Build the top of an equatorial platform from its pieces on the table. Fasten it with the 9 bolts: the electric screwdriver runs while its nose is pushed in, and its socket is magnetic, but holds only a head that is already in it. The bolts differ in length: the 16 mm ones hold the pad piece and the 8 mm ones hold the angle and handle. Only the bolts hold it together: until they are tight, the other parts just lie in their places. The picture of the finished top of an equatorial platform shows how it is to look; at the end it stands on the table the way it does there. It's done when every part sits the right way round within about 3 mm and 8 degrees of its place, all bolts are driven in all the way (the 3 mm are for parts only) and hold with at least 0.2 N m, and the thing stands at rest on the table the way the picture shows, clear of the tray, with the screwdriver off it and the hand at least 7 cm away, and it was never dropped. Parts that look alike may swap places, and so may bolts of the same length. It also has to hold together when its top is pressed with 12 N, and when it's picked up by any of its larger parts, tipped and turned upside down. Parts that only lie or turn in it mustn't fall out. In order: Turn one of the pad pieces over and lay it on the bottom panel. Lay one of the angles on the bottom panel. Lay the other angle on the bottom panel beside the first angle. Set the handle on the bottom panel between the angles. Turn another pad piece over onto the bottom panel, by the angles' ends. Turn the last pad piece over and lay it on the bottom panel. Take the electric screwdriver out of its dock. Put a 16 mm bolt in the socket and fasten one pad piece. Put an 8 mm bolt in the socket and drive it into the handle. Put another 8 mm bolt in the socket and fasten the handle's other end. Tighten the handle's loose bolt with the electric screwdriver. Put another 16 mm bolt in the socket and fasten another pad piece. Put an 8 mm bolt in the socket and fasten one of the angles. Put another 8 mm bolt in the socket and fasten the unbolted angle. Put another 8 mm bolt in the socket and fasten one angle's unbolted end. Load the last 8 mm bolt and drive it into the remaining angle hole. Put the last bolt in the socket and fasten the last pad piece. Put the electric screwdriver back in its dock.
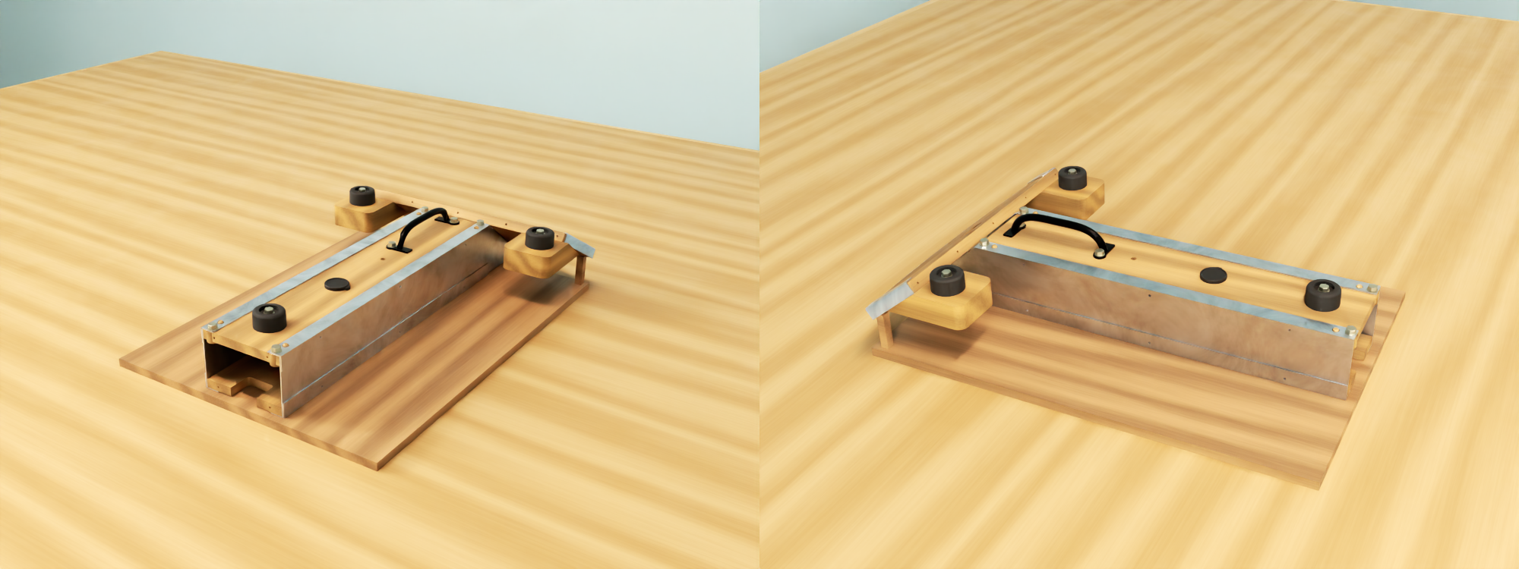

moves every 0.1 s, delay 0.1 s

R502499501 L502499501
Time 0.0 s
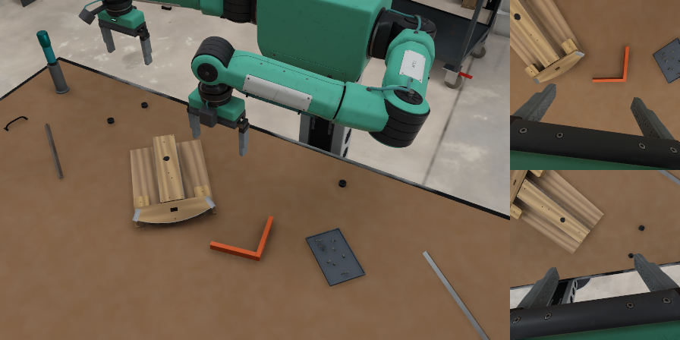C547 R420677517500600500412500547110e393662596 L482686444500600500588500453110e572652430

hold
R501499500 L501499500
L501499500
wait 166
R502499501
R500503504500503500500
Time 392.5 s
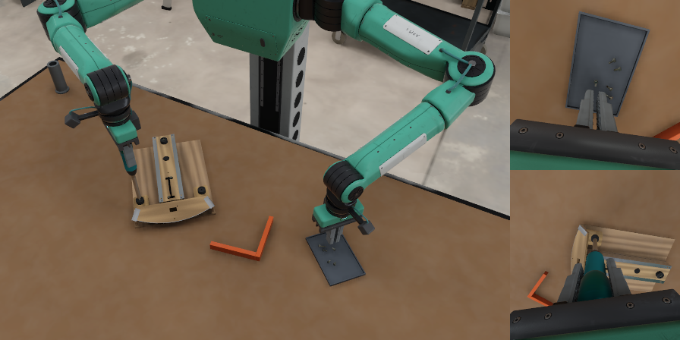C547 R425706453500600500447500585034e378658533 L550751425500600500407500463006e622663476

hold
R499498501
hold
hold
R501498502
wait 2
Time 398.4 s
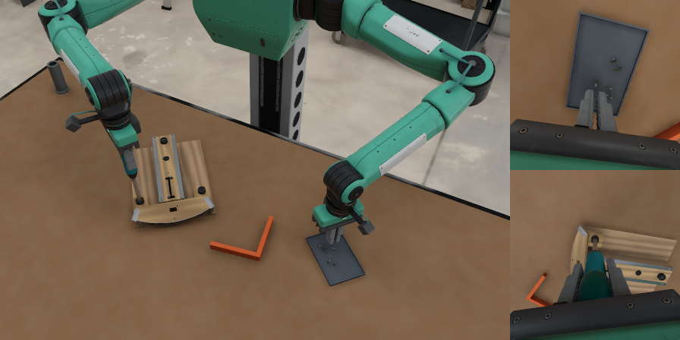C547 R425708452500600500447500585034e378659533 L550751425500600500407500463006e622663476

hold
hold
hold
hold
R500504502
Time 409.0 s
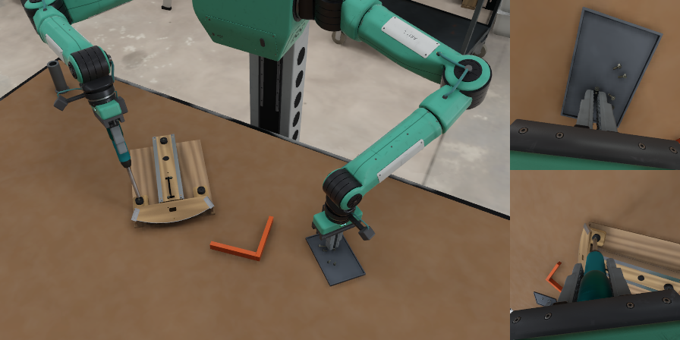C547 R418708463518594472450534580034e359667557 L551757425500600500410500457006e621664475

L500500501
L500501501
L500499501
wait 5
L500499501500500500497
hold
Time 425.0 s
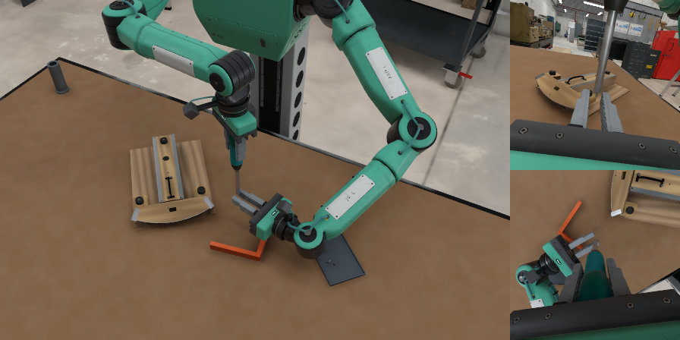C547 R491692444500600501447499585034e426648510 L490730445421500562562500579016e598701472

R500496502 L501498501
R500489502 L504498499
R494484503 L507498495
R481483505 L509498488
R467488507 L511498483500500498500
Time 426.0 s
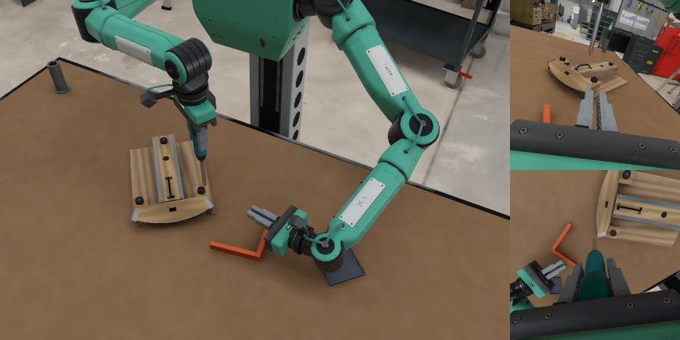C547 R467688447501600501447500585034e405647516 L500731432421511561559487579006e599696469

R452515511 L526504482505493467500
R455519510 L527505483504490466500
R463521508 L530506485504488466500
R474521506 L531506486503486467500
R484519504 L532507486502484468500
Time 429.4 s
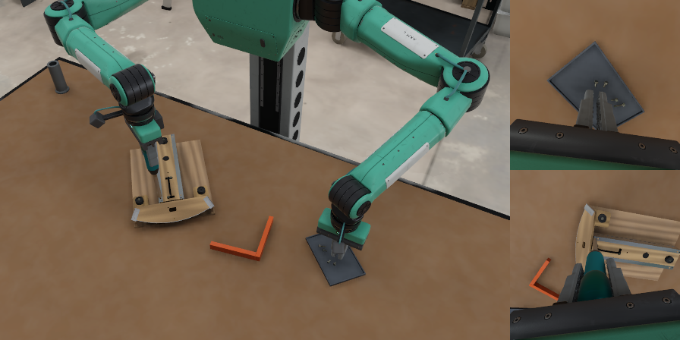C547 R439706453500600501447499585034e384657528 L552751414500600499412500547006e619665473

R501502502
R501503502
R500502502
R500501502
R500500501
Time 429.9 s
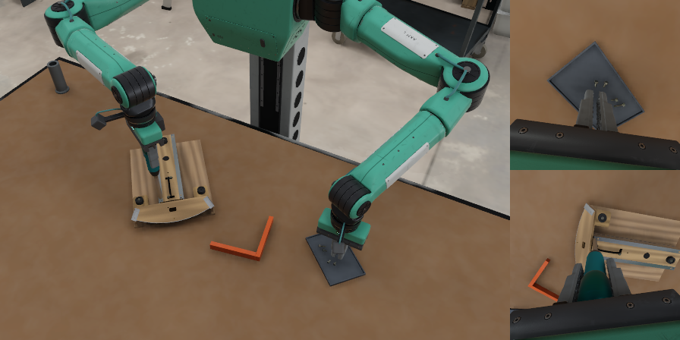C547 R439707453500600501447499585034e384658528 L552751414500600499412500547006e619665473

R500500501
hold
R499499502
R499499502
R500500501
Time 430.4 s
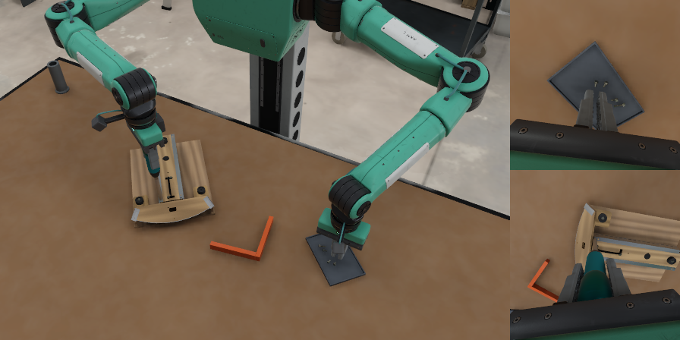C547 R439708453500600501447499585034e384658528 L552751414500600499412500547006e619665473

R500500501
hold
R499500502
R500500502
R500501502
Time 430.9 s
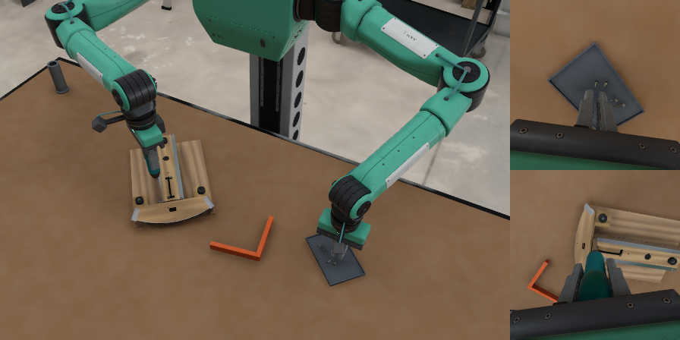C547 R439709453500600501447499585034e384659528 L552751414500600499412500547006e619665473

hold
R500498501
hold
hold
R500498502
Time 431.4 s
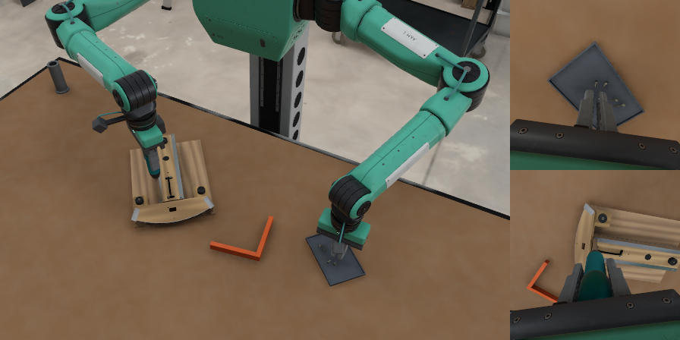C547 R439709453500600501447499585034e384659528 L552751414500600499412500547006e619665473

hold
hold
hold
R500501502
R500504502
R500506501
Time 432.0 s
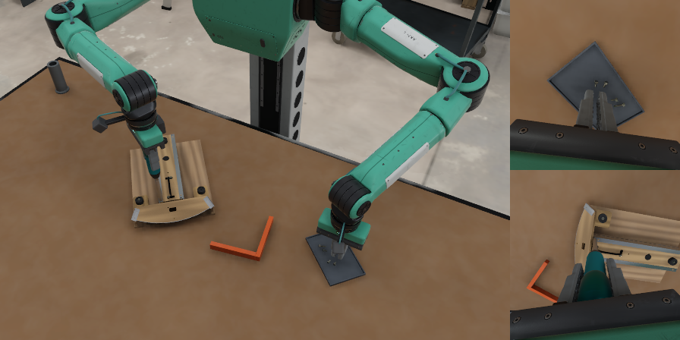C547 R439709453500600501447499585034e384659528 L552751414500600499412500547006e619665473

R500504501
hold
hold
hold
hold
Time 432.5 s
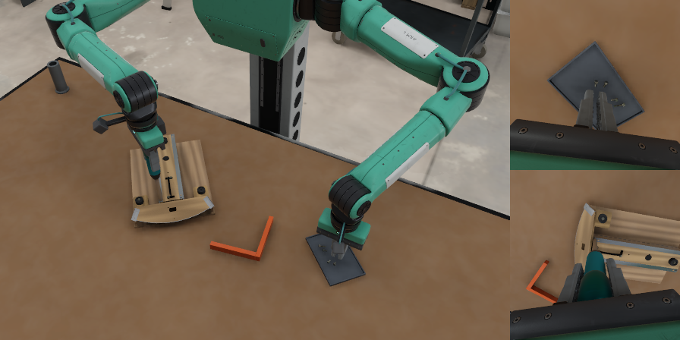C547 R439710453500600501447499585034e384659528 L552751414500600499412500547006e619665473

hold
hold
hold
R500503502
hold
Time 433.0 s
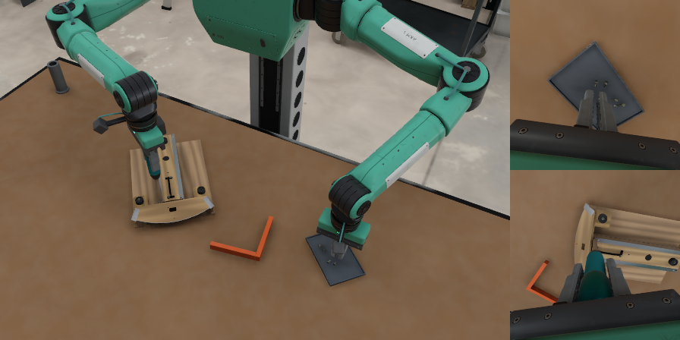C547 R439710453500600501447499585034e384659528 L552751414500600499412500547006e619665473

hold
hold
hold
R500503501
hold
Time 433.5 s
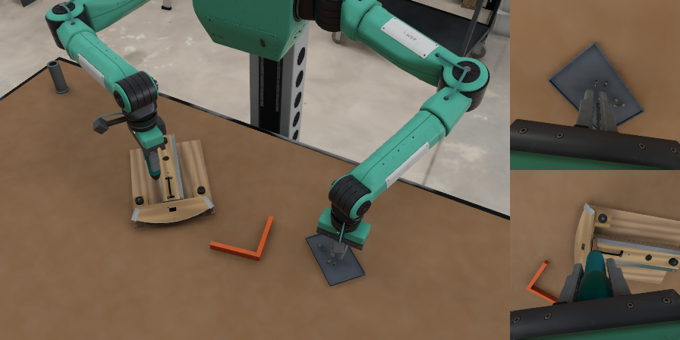C547 R439710453500600501447499585034e384660528 L552751414500600499412500547006e619665473

hold
hold
R500503502
hold
hold
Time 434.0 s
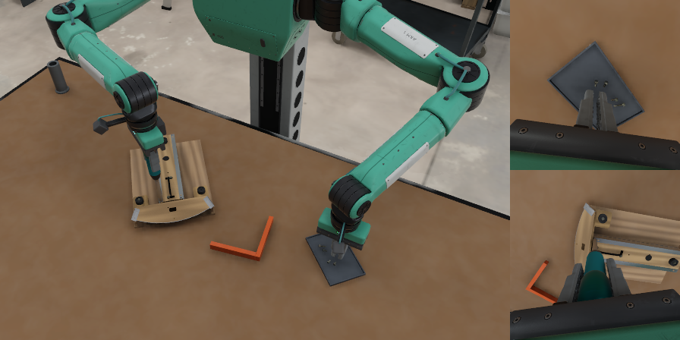C547 R439710453500600501447499585034e384660528 L552751414500600499412500547006e619665473

hold
hold
hold
R500503501
hold
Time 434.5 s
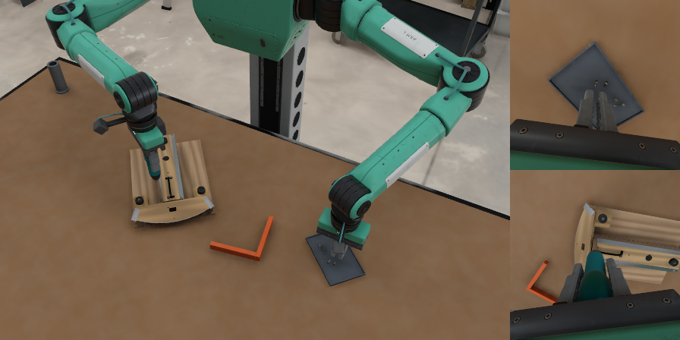C547 R439711453500600501447499585034e384660528 L552751414500600499412500547006e619665473

hold
R500503502
hold
hold
R500503501500501499500
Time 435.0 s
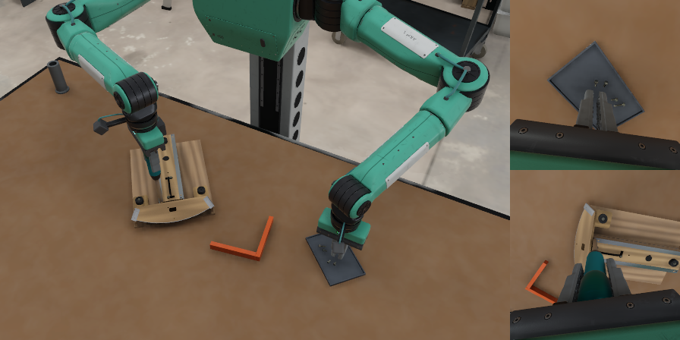C547 R439711453500600501447499585034e384660528 L552751414500600499412500547006e619665473

hold
hold
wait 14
R500502502
R500501502
R499500502
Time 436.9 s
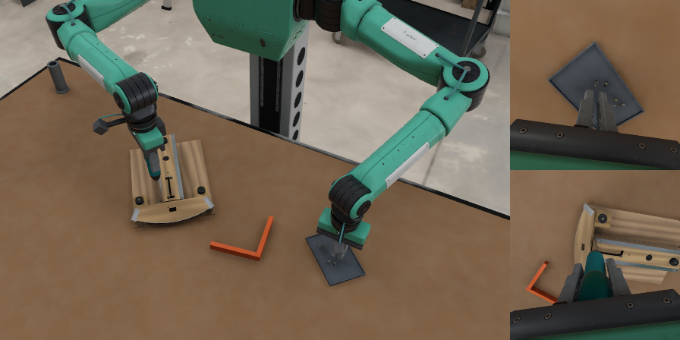C547 R439711453500600501447499585034e384660528 L552751414500600499412500547006e619665473

R499499502
R499499503499500499500
R495500508494500496500
R491501513490500493500e473507523
R489502517486500491500
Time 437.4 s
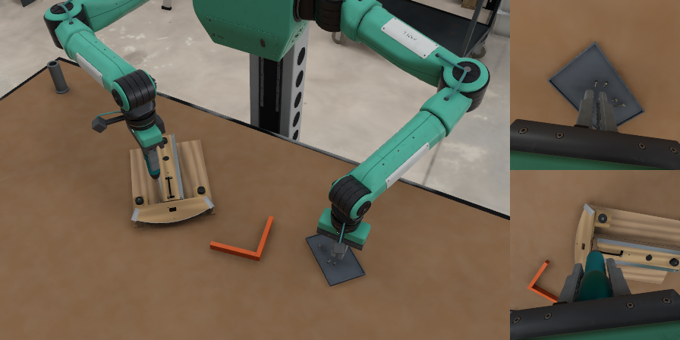C547 R438710454502600498447503585034e381660530 L552751414500600499412500547006e619665473

R489504518485500491500
R490504517486500492500
R492503514489500493500
R495500509493500496500
R498495504
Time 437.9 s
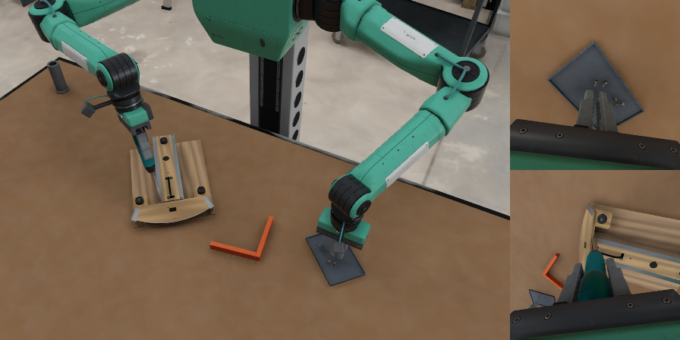C547 R433712462517595474450532581034e364667548 L552751414500600499412500547006e619665473

R499490503
R498487503
hold
R498497503
hold
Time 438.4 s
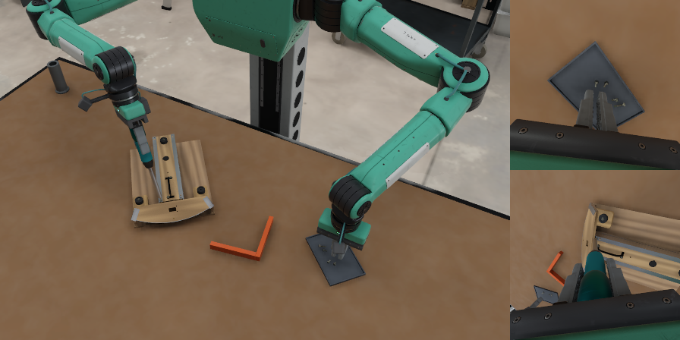C547 R432708464518594472450534580034e363666551 L552751414500600499412500547006e619665473

hold
hold
hold
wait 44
L500499501
L500501501500499500500
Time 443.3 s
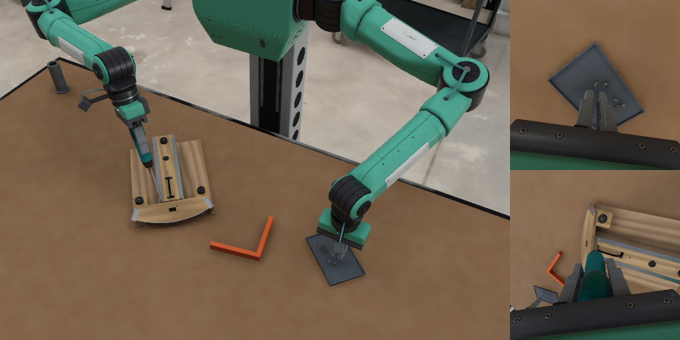C547 R432709464518594472450534580034e362666551 L552751414500600499412500547006e619665473

L500503501500498500500
L500504501500497500500
L499504502
L499504502500498500500
L500504501
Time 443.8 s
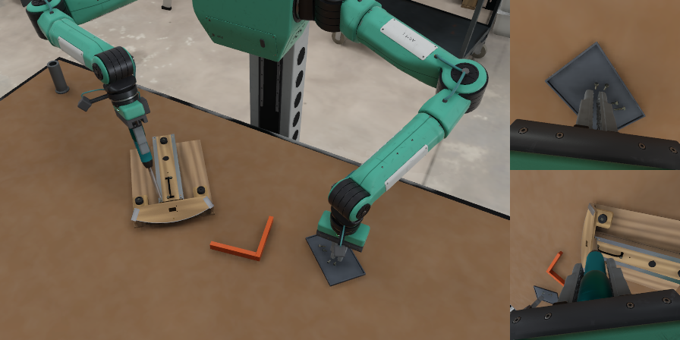C547 R432709464518594472450534580034e362666551 L552753414500600500410500544006e619666473

L501504501
L501504501499499500500
L500504501
L499503501
L499502502
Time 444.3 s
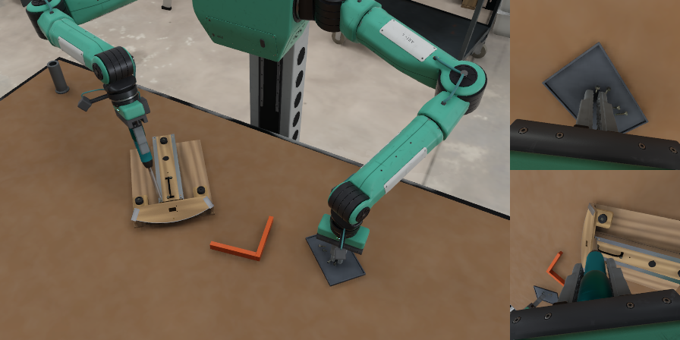C547 R432709464518594472450534580034e362666551 L552756414500600499409500542006e618666473

L500502502
L500498501
hold
hold
L500499502
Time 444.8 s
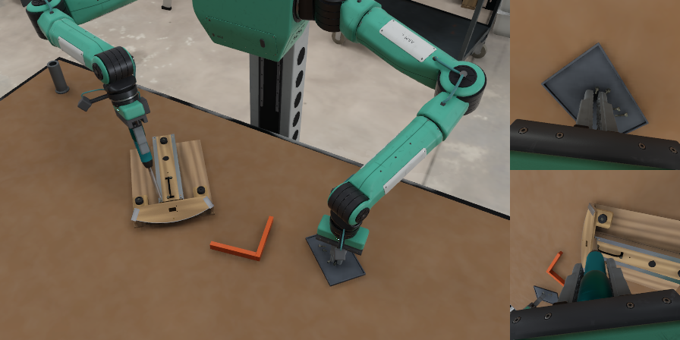C547 R432709464518594472450534580034e362666551 L552757414500600499409500542006e618667473

hold
hold
L500498501500500500497
hold
hold
hold
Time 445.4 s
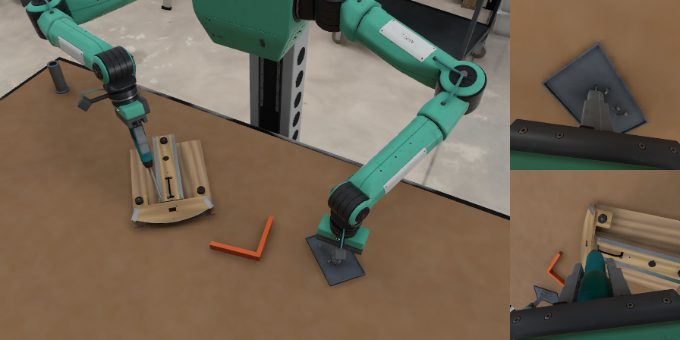C547 R432709464518594472450534580034e362666551 L552757414500600499409500542000e618667473

hold
hold
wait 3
L499499501500500500510
hold
hold
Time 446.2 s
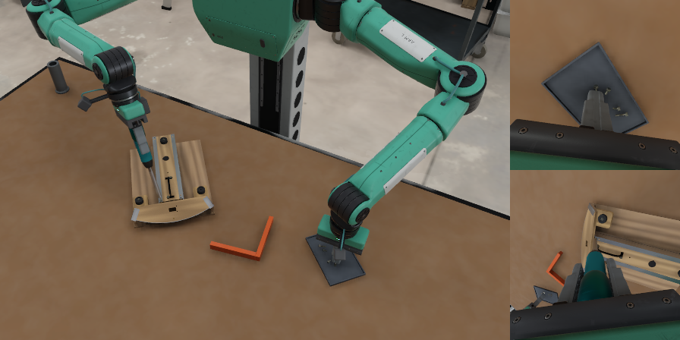C547 R432709464518594472450534580034e362666551 L552757414499600499409500542010e618667472

hold
L500496501
L500489501
L500484501500500500497
L500485501
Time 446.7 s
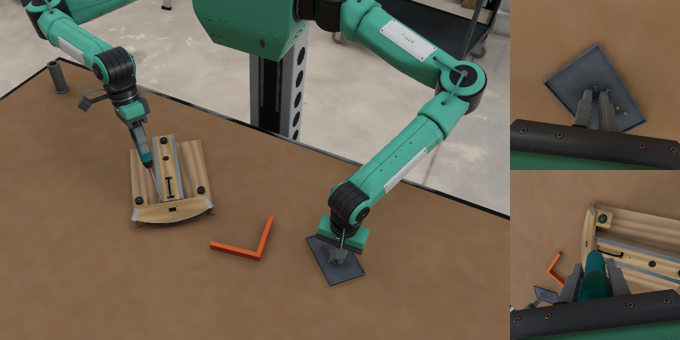C547 R432709464518594472450534580034e362666551 L552755414500600499409500542010e618666473

L500489501500501499503
hold
L499498501500500500500
hold
hold
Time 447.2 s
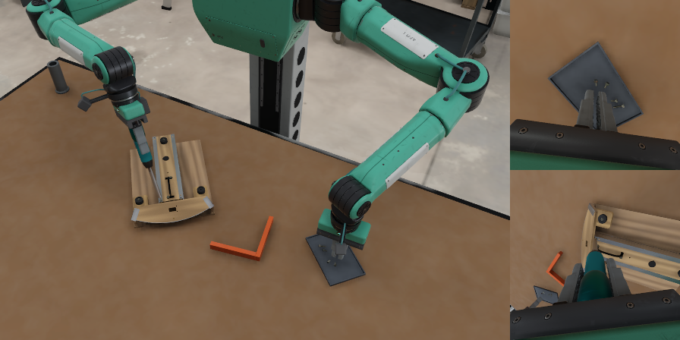C547 R432709464518594472450534580034e362666551 L552751414500600500409500542006e619665473

L500498501
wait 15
L500499501500499500500
L500501501499496500500
L499503501499492500500
L499504501500490500500
L499504501500491500500
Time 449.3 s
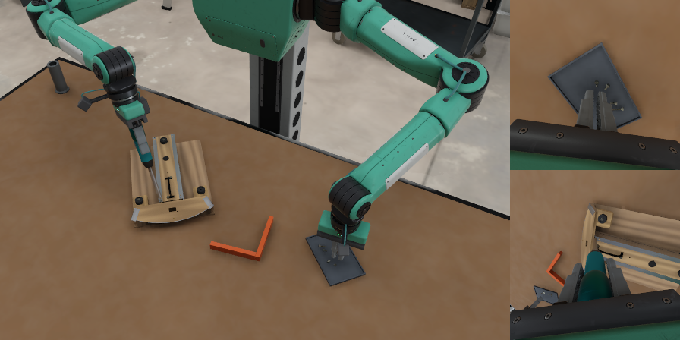C547 R432709464518594472450534580034e362666551 L552752414500600499406500535006e619666473

L499504501500492500500
L499504501500493500500
L499503501500495500500
L500503501500497500500
L500503501
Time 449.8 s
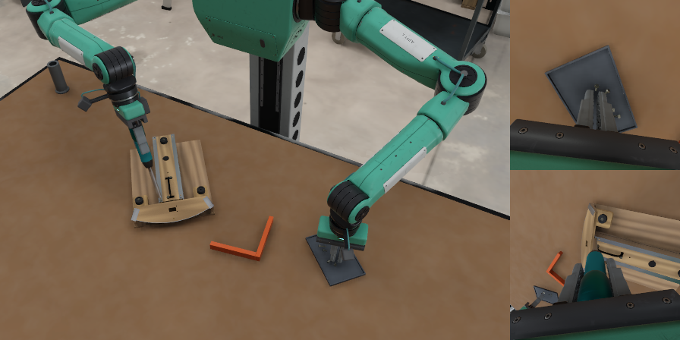C547 R432709464518594472450534580034e362666551 L552755414500600500403500523006e618667473

L500503501
L500503501
L500502502
L499501502
L499501502
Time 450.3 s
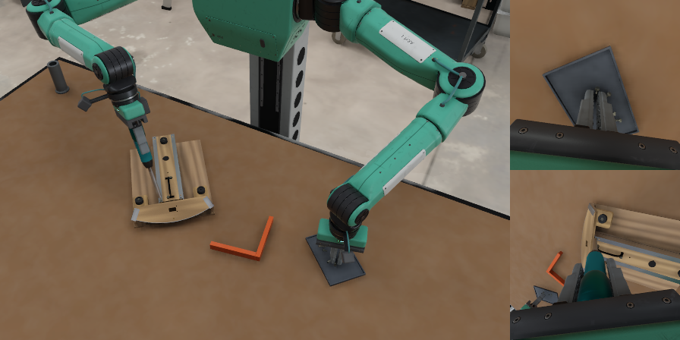C547 R432709464518594472450534580034e362666551 L552757414500600500402500522006e617668472

L499501501
L500501501
L500499501
hold
hold
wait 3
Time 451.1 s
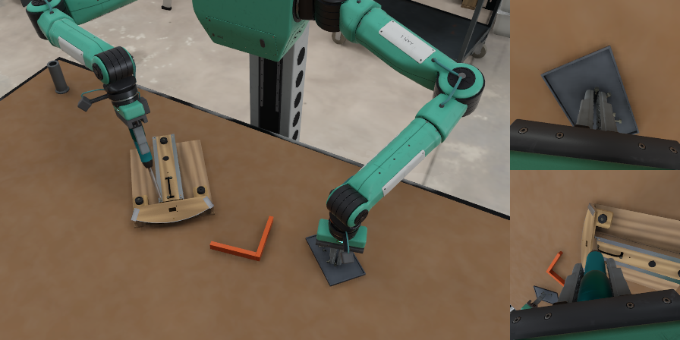C547 R432709464518594472450534580034e362666551 L552758414500600500403500522006e617668472

L500499501499500500497
hold
hold
hold
hold
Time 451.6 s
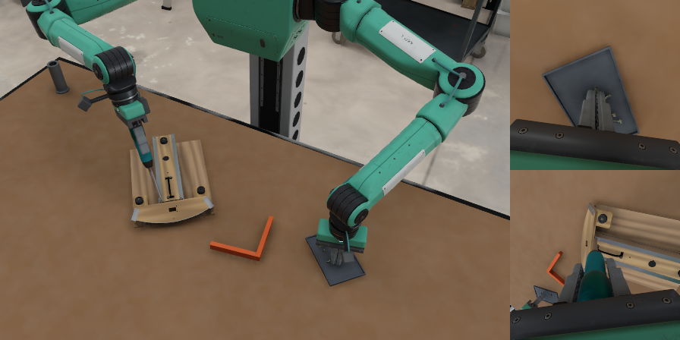C547 R432709464518594472450534580034e362666551 L552758414500600499402500522001e618668472

L499499501500500500507
hold
hold
L500499501500500500507
hold
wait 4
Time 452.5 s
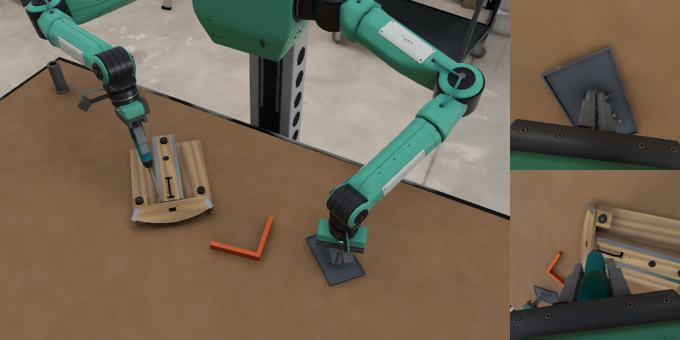C547 R432709464518594472450534580034e362666551 L552758414500600499403500522002e617668472

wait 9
R501498501 L500498501
R505496500 L500495501
R510494498501500501500 L499490502
R519490495503500502500 L499484503
R527485492504500503500 L498479504
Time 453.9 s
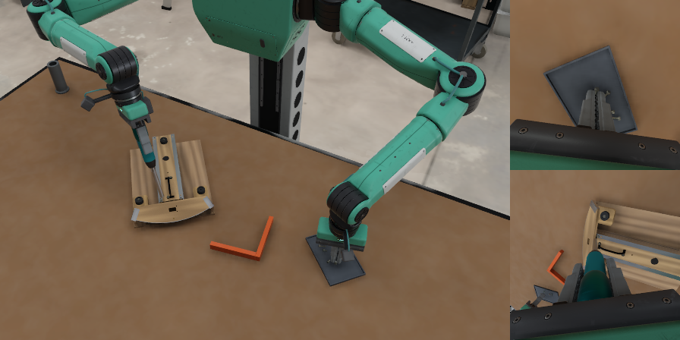C547 R435708463518595473450532581034e364665549 L552755414500600499402500522002e618667472

R534481489504500503500 L493476508502503502500
R538480488505500503500 L486475512503508505500
R538479488505500503500 L479479515505515508500
R538477488505500503500 L474483516507521512500
R538477488505500504500 L470486517507525516500
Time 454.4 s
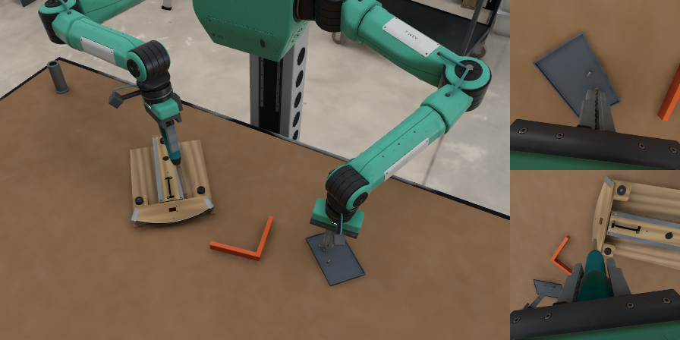C547 R454698456512598482448521583034e379658532 L545744419491599506408490537002e620665474

R539478487505500504500 L469489518507528519500
R539480487505500503500 L469491518505529521500
R539481487505500503500 L468491517504529523500
R537482488505500504500 L467492517502528525500
R535484490505500503500 L467493517500527526500e490510494
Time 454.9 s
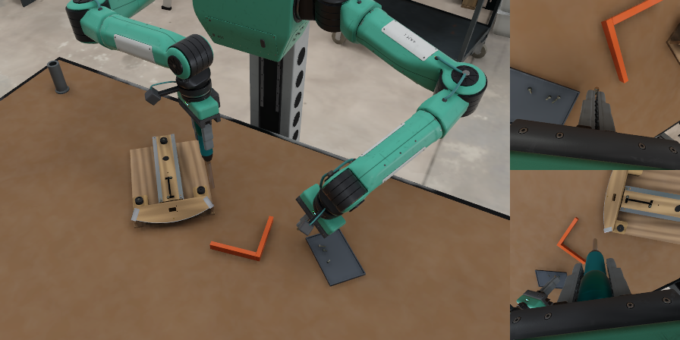C547 R475688448505600493447508585034e403648517 L528739428464589527449457574002e618667472

R530489492504500502500 L469494517499525526500
R525494493502500502500 L468493516497524528500
R515501495501500502500 L468494516496522529500
R508503498501500501500 L468494516494521530500
R502503500 L469493516493519531500
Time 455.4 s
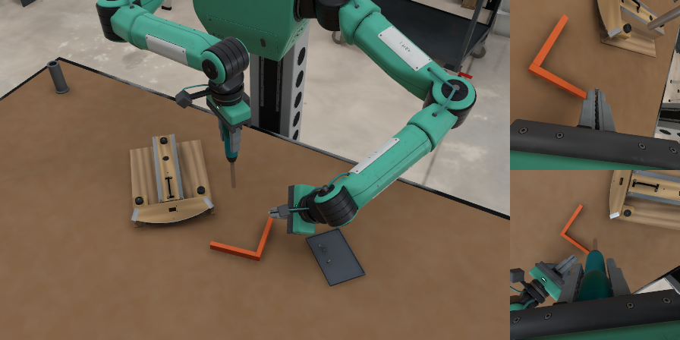C547 R488686443500600500447501585034e423643511 L511736436441566546511450586002e613674470

L469492516492517531500
L470492514492515531500
L473491511492512530500
L477491509492509526500e485520498
L481491508493506521500
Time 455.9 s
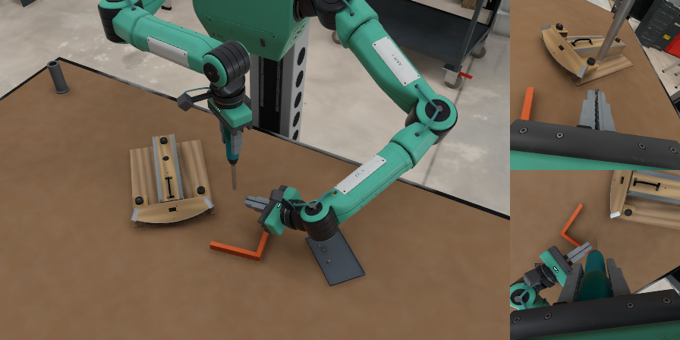C547 R489686443500600500447500585034e424644510 L496733443426535557555483582002e606687470

L486493506495504515500
L491495505497503510500
hold
hold
hold
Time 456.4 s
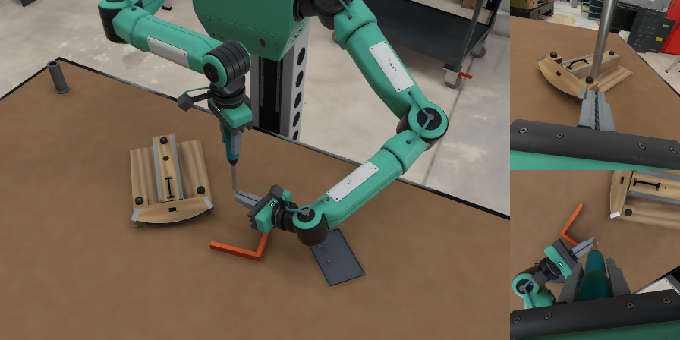C547 R489686443500600500447500585034e424644510 L490730444424524560562500579002e602693469

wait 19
R501499503
R503501504
R503502504
R503502503
R502502503
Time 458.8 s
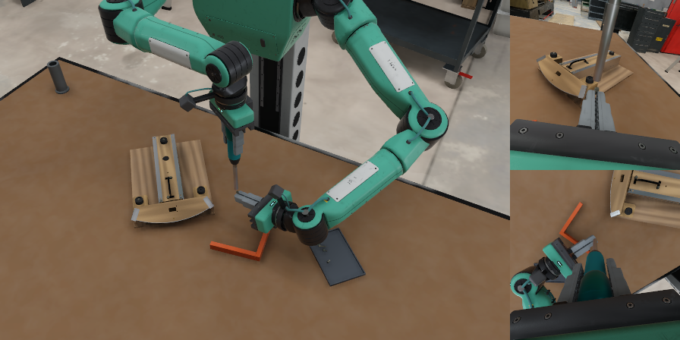C547 R490687444500600500447500585034e425645510 L491730444424524560562500579002e602693469

R500502502
R499502502
R499501502 L499498501
R500501502
R500501502
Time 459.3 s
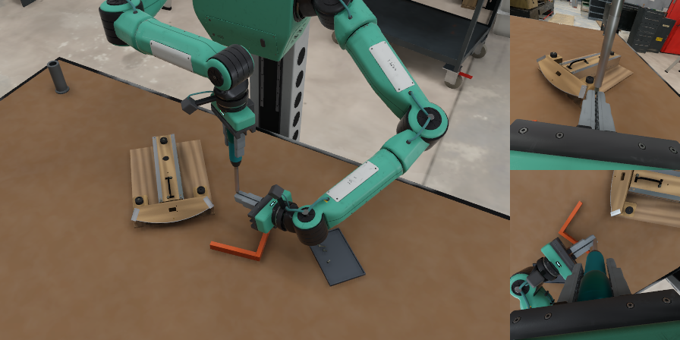C547 R490689444500600500447500585034e425646510 L490730444424524560562500579002e602693469

R500501502
R499500502
R499500502
R499498502
hold
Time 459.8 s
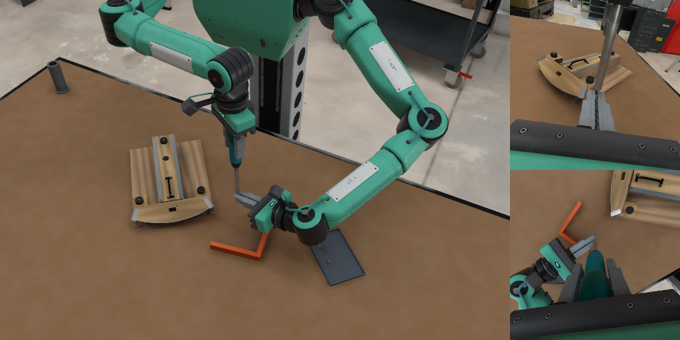C547 R490691444501600500447500585034e424646510 L490730444424524560562499579002e602693469

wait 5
R500499502
R500501501
R500502501
R500503502500500500500
R500503502
